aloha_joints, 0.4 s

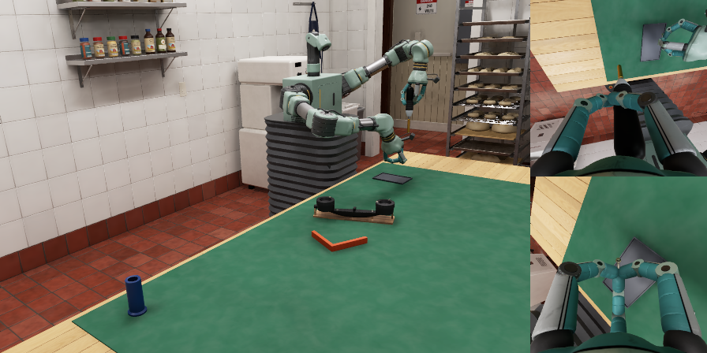R joints 80 37 -92 107 -109 59 -37, 495 -28 85, 10 57 -82, 1 -82 -57, 0, tips 0 -9 131, 7 4 131, -7 4 130. L joints 125 35 -109 96 -87 103 -42, 473 157 313, -5 -14 -99, 41 -91 10, 31, tips 0 -10 136, -7 -18 142, -41 3 143. Torso joints 299. Base. Camera 1328 -1942 671, -62 73 -30, 77 63 -5
[2.181, 0.618, -1.898, 1.684, -1.526, 1.790, -0.733, 0.22, 0.000, -0.010, 0.136, -0.007, -0.018, 0.142, -0.041, 0.003, 0.143, 1.398, 0.646, -1.599, 1.868, -1.905, 1.025, -0.642, 0.00, 0.000, -0.009, 0.131, 0.007, 0.004, 0.131, -0.007, 0.004, 0.130, 0.299, 0.000, 0.000, 0.000]

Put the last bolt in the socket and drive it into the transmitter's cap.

[2.126, 0.421, -1.809, 1.487, -1.436, 1.770, -0.639, 0.11, 0.000, -0.017, 0.130, -0.027, 0.015, 0.114, 0.003, 0.001, 0.128, 1.217, 0.820, -1.442, 1.907, -1.600, 0.736, -1.386, 0.00, 0.000, -0.008, 0.130, 0.005, 0.003, 0.129, -0.005, 0.003, 0.129, 0.298, 0.000, 0.000, 0.000]
